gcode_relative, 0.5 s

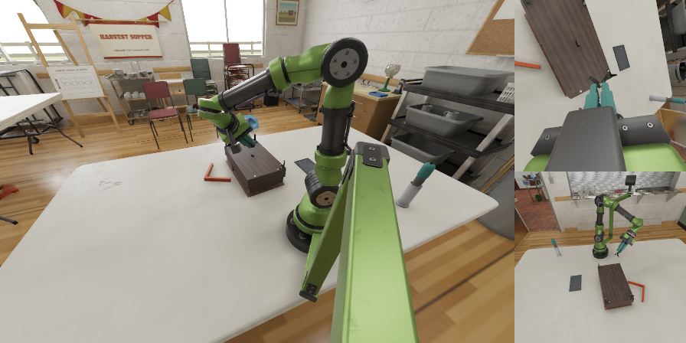R 281 -95 257, -17 -67 -73, -65 -48 59, 8. Camera 16 421 561, 33 -73 -60, -91 -41 0

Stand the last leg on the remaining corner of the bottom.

G91 G1 X-0.4 Y21.4 Z-67.5 A13.6 B-25.1 C-25.8 S0.1
